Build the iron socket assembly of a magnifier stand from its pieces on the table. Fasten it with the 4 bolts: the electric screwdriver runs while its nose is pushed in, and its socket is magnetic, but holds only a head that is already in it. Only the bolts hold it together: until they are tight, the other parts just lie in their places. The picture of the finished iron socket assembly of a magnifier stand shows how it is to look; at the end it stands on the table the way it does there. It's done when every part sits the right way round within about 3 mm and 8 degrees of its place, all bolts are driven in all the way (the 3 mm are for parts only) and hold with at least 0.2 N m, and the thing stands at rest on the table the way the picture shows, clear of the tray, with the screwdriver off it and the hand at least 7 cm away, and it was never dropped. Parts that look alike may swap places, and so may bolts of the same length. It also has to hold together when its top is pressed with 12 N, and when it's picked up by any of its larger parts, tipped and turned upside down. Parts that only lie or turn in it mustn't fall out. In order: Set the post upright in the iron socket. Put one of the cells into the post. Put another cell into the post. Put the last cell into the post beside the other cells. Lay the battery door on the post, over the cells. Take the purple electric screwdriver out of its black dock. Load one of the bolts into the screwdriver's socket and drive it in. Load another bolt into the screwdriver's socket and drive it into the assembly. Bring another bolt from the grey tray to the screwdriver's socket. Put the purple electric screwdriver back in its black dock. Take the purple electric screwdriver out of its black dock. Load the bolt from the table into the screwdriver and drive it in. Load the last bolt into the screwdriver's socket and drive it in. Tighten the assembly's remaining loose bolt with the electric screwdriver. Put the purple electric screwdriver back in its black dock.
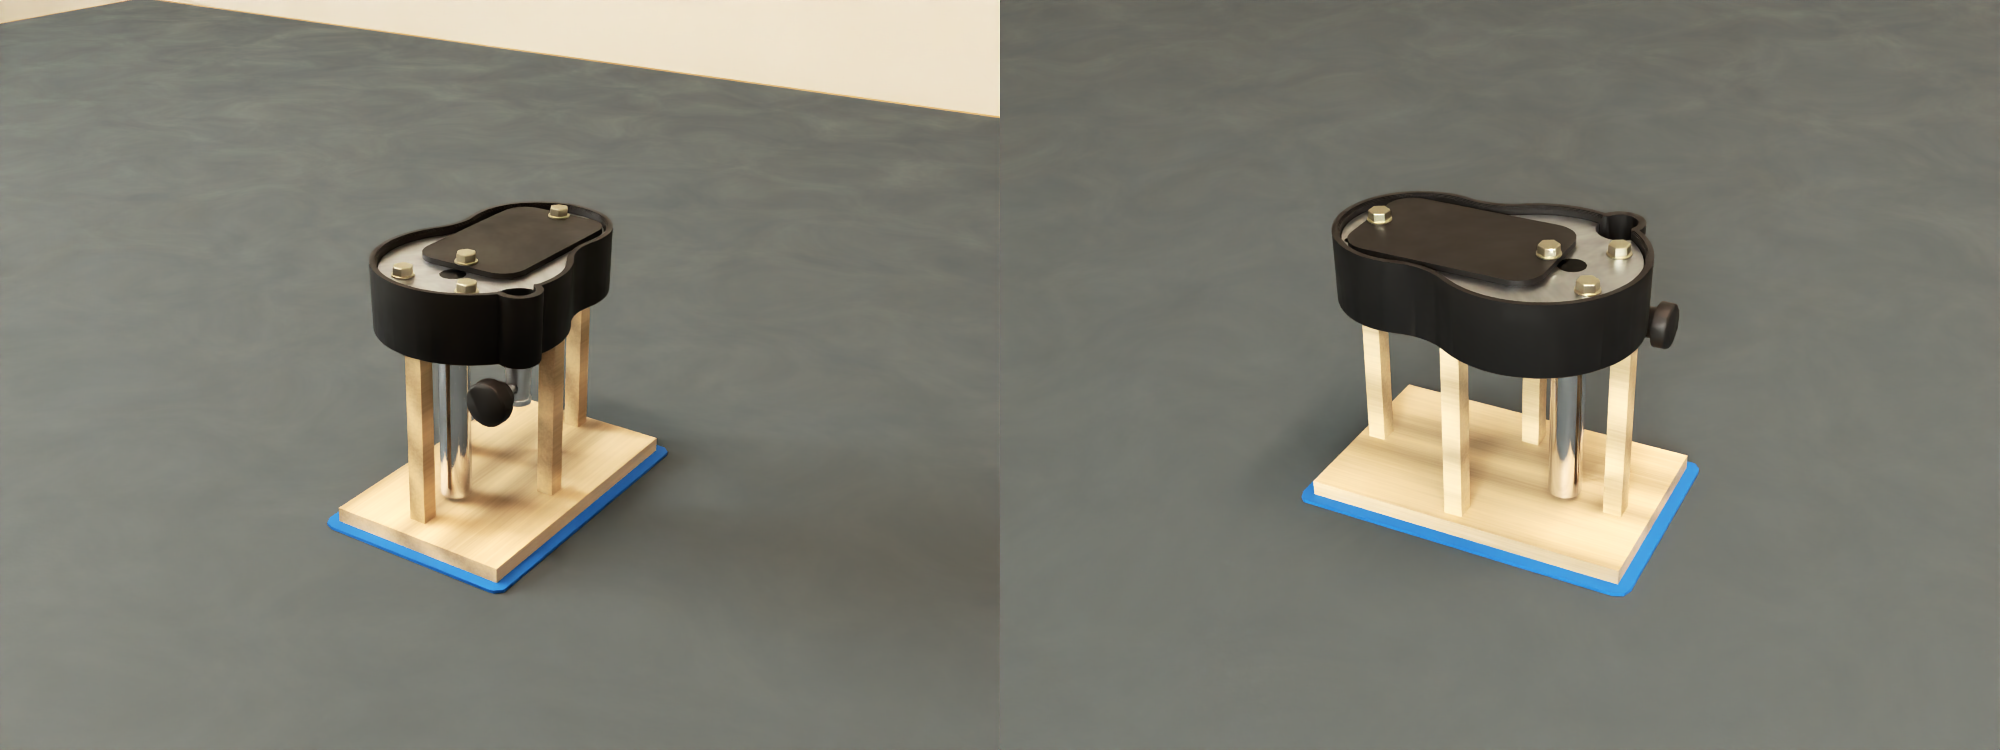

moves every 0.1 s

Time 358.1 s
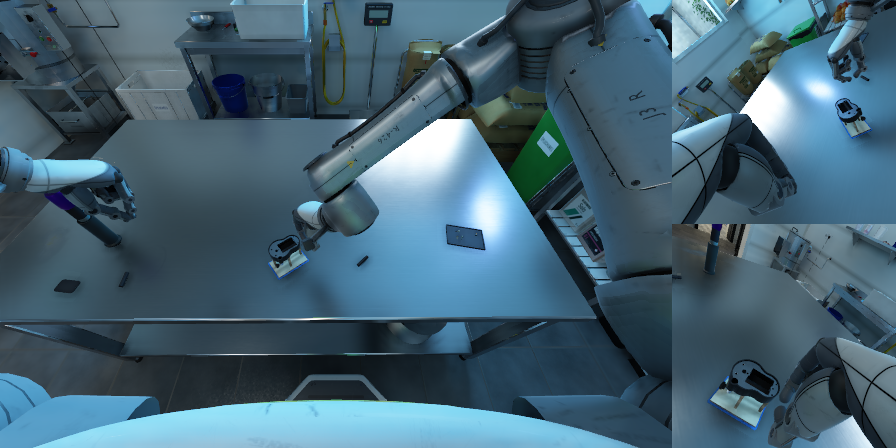C552 R487630338489599496439497579000t518540622i519562624m506546579r489543571e568519334 L398594331500600501436501423000t518453632i518446635m507451567r489453560e353521232 E500552

R550486491e543481488 L500480499t504466480e500504498
R549485491 L500490499t504466480
R548483491 Lt504466480
R549483491i500499500 Lt504466480
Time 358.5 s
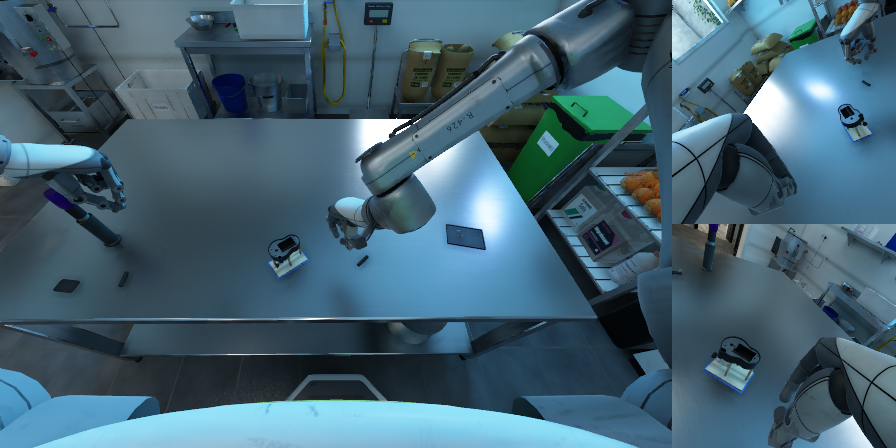C552 R508623334489599496439497579000t518539622i519563624m507547580r489543572e589511327 L398589331500600500436500423000t518453632i518446635m507451567r489453560e353522230 E500552

R549484492 Lt504466480
R549485492e552489469 Lt504466480
R546487493e555497466 Lt504466480
R537490494e544499469 Lt504466480
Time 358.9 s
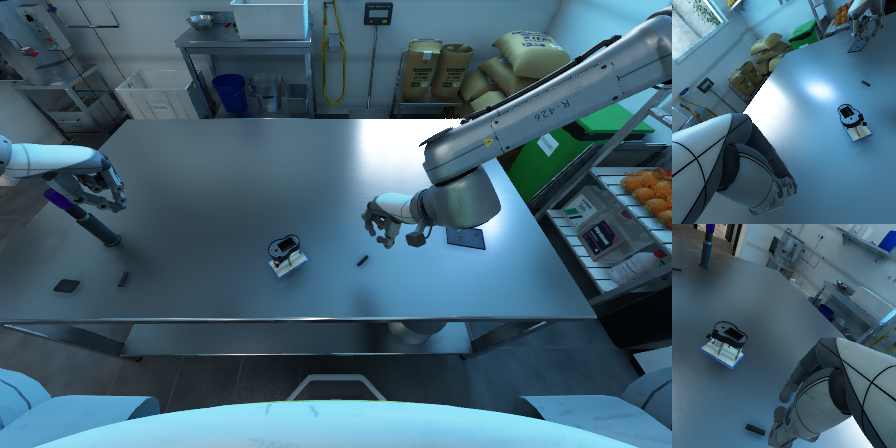C552 R528617332489599496439497579000t518539622i519562624m507547580r489543572e612507314 L398589331500600500436500423000t518453632i518446635m507451567r489453560e353522231 E500552

R526493496e528498477 Lt504466480
R512496498 Lt504466480
R503498499 Lt504466480
Lt504466480
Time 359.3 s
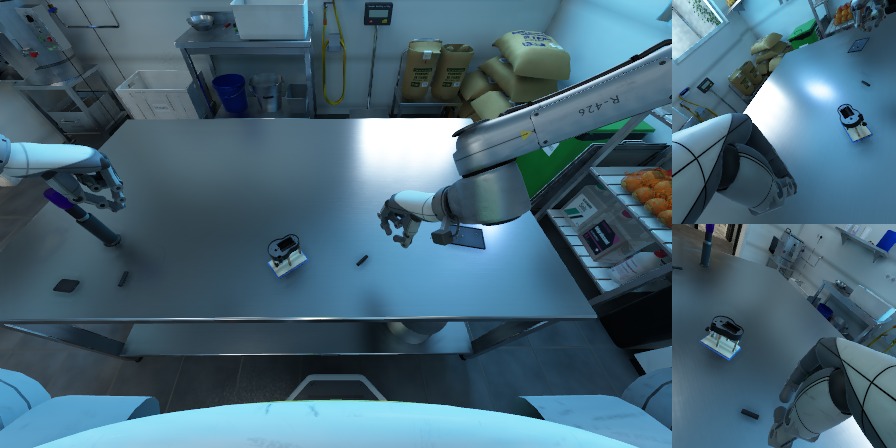C552 R535615331490599496439497579000t518539622i519562624m507547580r489543572e619506308 L397589331500600500436500423000t518453632i518446635m507451567r489453560e353522231 E500552

Lt504466480
Lt504466480
L501498499t504466480
L499498503503501501500t504466480
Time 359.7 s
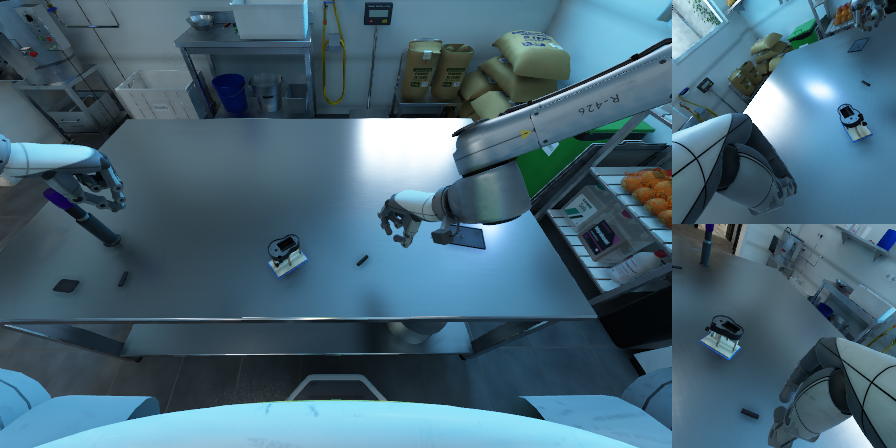C552 R535615331490599495439497579000t518539622i519562624m507547580r489543572e619506308 L397589331500600500436500423000t518453632i518446635m507451567r489453560e353522231 E500552

L495496508506501502500t504466480
L490494512509501504500t504466480
L487492517513502505500t504466480
L484489521517503507500t504466480
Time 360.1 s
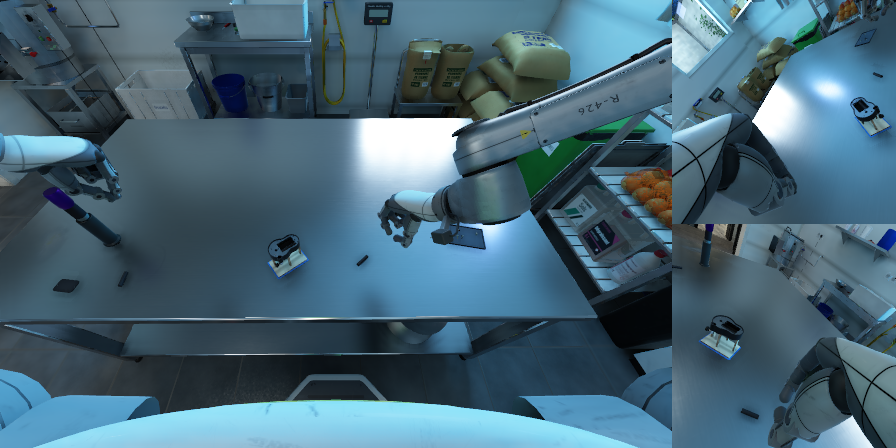C552 R535615331490599495439497579000t518539622i519562624m507547580r489543572e619506307 L393587337495599513434507425000t518453632i518446635m507451567r489453560e353522230 E500552

L482485524520505510500t504466480
L480481525523506512500t504466480
L480477526526508514500t504466480
L480472524529510516500t504466480
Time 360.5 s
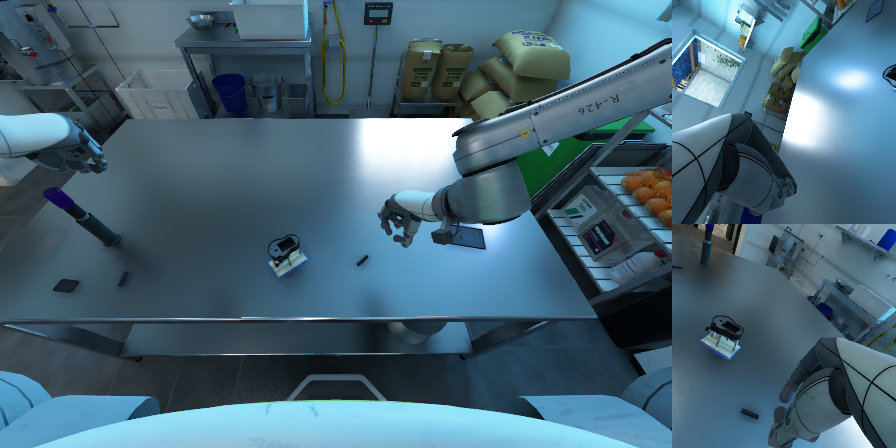C552 R535615331490599495439497579000t518539622i519562624m507547580r489543572e619506307 L384579350482587545425518436000t518453632i518446635m507451567r489453560e353522228 E500552

L483468521530512518500t504466480
L488464516531515521500t504466480
L495463510532518524500t504466480
L502464503532520525500t504466480e500506492
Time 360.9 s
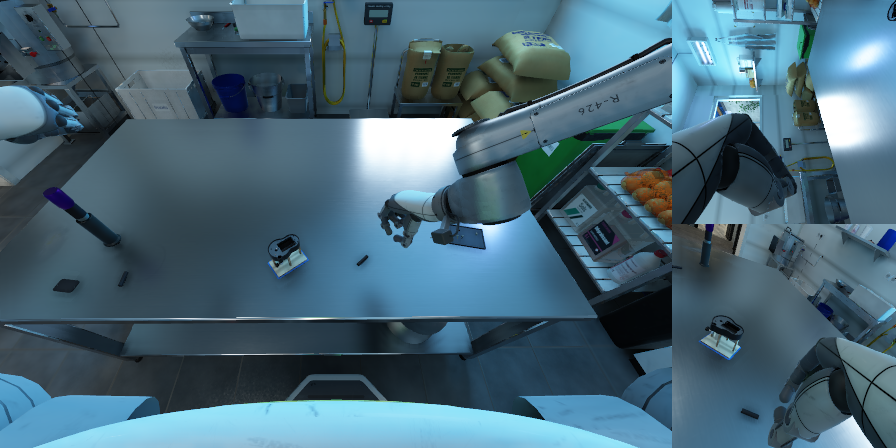C552 R535615331490599495439497579000t518539622i519562624m507547580r489543572e619506308 L378563359475551582409515462000t518453632i518446635m507451567r489453560e354523224 E500552

L512467496531523527500t504466480
L524472490529527530500t504466480e500503497
L535477488528530532500t504466480
L544483488525532534500t504466480e498499513
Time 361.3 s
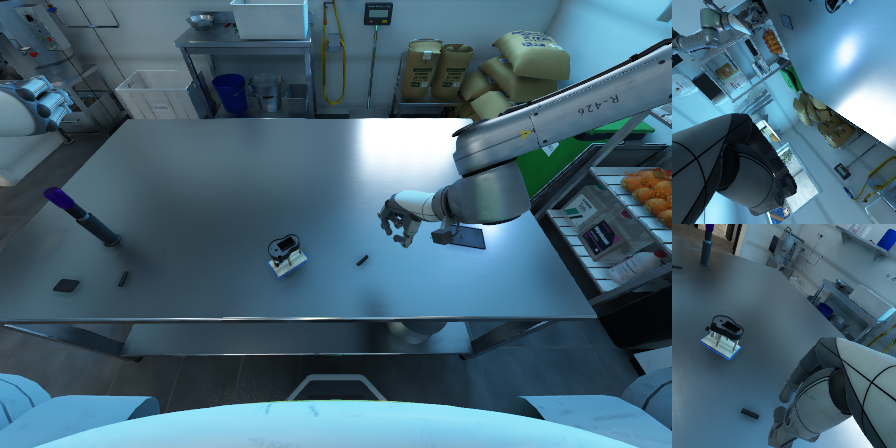C552 R535615331490599495439497579000t518539622i519562624m507547580r489543572e619506308 L388549357499504600402481500000t518453632i518446635m507451567r489453560e354524222 E500552

L550491488523533535500t504466480
L551503485520535536500t504466480
L546516480517537537500t504466480
L537527475514538538500t504466480
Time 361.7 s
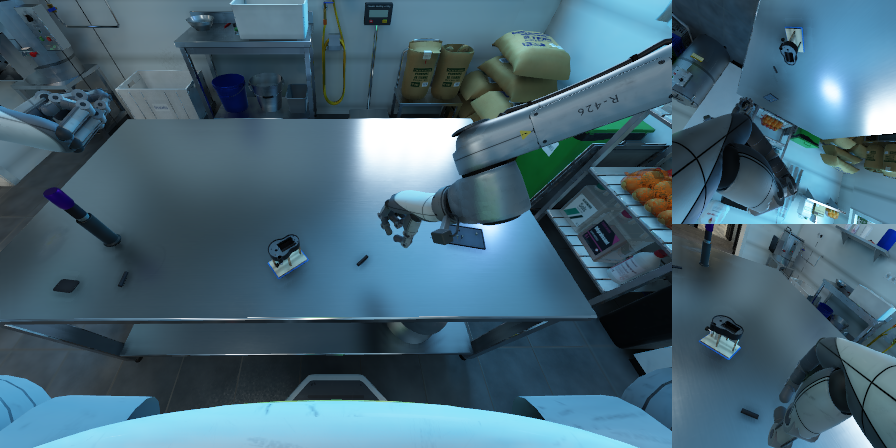C552 R535615331490599495439497579000t518539622i519562624m507547580r489543572e619506308 L411550350551488585435430529000t518453632i518446635m507451567r489453560e353522230 E500552

L526538473511538538500t504466480
L512545473508537538500t504466480
L498549474504535539500t504466480
L484549477501533539500t504466480
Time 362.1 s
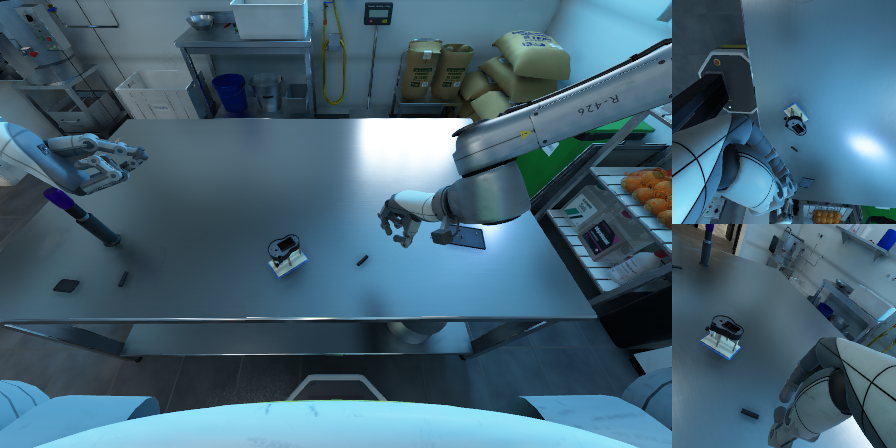C552 R535615331490599495439497579000t518539622i519562624m507547580r489543572e619506308 L417570337586519547501407536000t518453632i518446635m507451567r489453560e353520240 E500552

L471546480498530538500t504466480
L460541484496527537500t504466480e504492527
L453533488494524536500t504466480
L447524491493521536500t504466480
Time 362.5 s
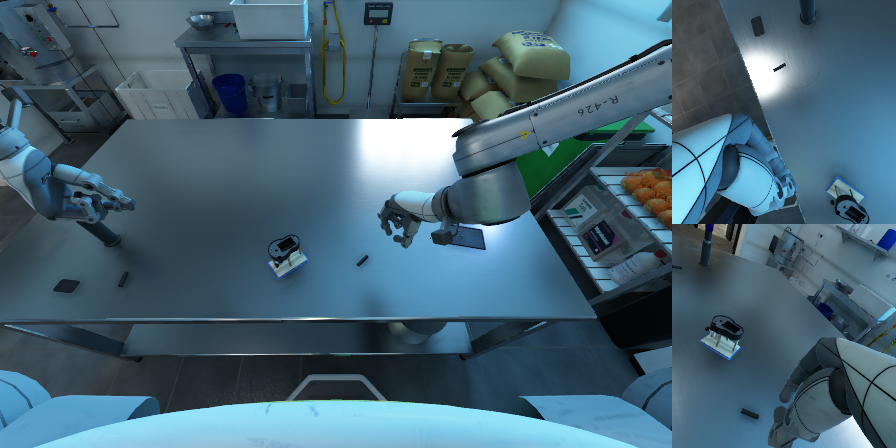C552 R535615331490599495439497579000t518539622i519562624m507547580r489543572e619506308 L400590329576564511560425527000t518453632i518446635m507451567r489453560e354518249 E500552

L445516494492518534500t504466480
L447507498492514532500t504466480
L449501501493511530500t504466480
L454495502494509527500t504466480
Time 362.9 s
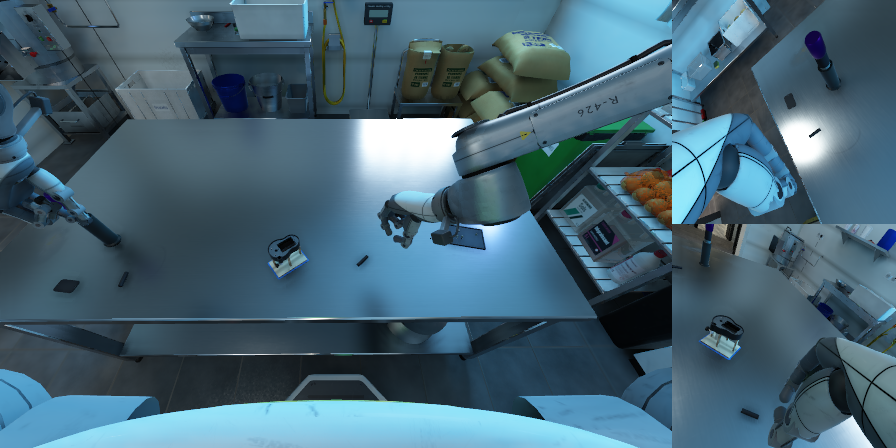C552 R535615331490599495439497579000t518539622i519562624m507547580r489543572e619507307 L375596327540591489591462516000t518452632i518446635m507451567r489453560e355516256 E500552

L460491502494507524500t504466480
L466489502494505521500t504466480
L472488502495504517500t504466480
L478489502497503514500t504466480
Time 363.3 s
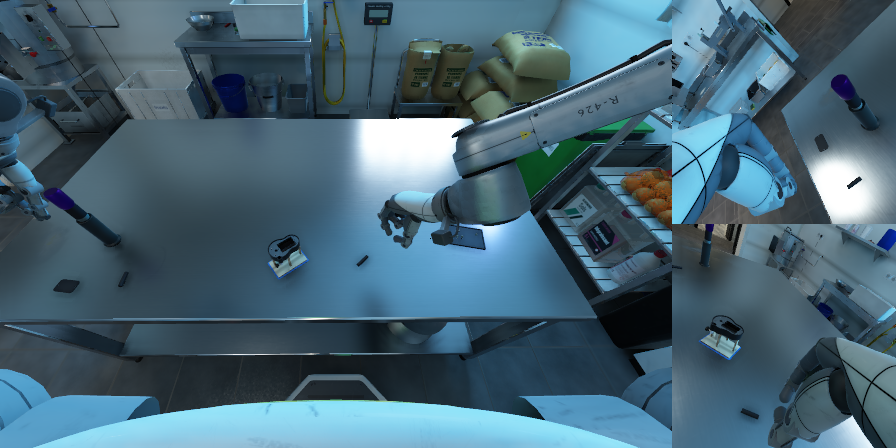C552 R535615331490599495439497579000t518539622i519562624m507547580r489543572e619507307 L359592327513597479599489511000t518452632i518446635m507451567r489453560e357514260 E500552

L484491501498502511500t504466480
L491494500498501507500t504466480
L497497500t504466480
Lt504466480
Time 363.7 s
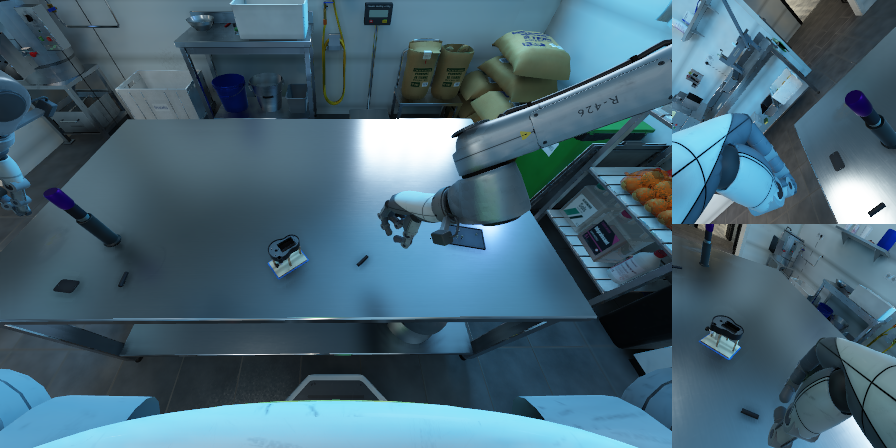C552 R535615330490599495439497579000t518539622i519562624m507547580r489543572e619507307 L352589328500597476600502508000t518452632i518446635m507451567r489453560e357514262 E500552

L501499499500500501500t504466480
Lt504466480
Lt504466480
Lt503470484i507531482
Lt501479490i504523489m500500501
Lt497499500i500496501m500501504r500501502
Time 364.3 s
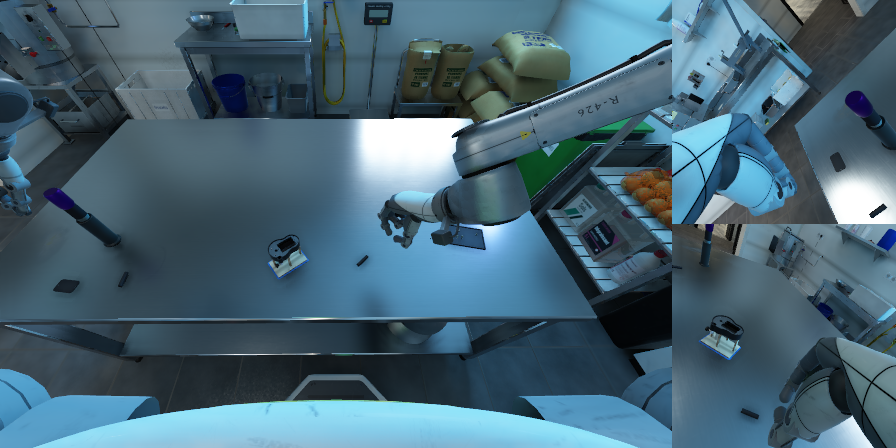C552 R535615331490599495439497579000t518539622i519562624m507547580r489543572e619507307 L352590328500597475600503508000t518453632i518445635m507451568r489453560e357514262 E500552

Lt493530505i497464504m500502508r500502505
Lt491550502i497448500m500501509r500503508
Li499455499m500500508r500502508
Lt495531496i500477496m500500505r500501506
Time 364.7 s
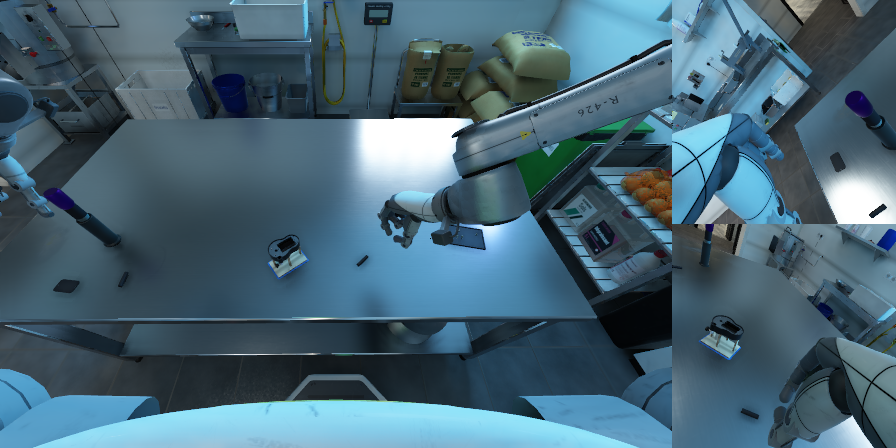C552 R535615331490599495439497579000t518539622i519562624m507547580r489543572e619507307 L352590328500597475600503508058t510499636i516396637m507453578r489456569e357514262 E500552

Lt498515497i501488497m500500503
Li500494498
hold
hold
